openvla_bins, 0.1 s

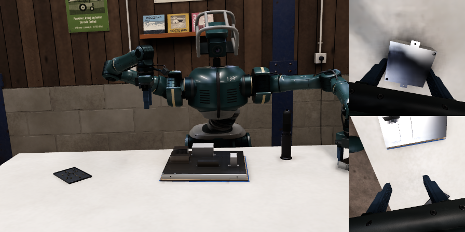R -108 -49 1475, 5 98 21, -7 21 -97, 66. L 667 186 1353, 5 98 21, 52 16 -84, 79. Base. Camera 1279, -5 -98 -21

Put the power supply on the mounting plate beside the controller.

128 128 128 128 128 128 154 128 128 128 128 128 128 141 128 128 128
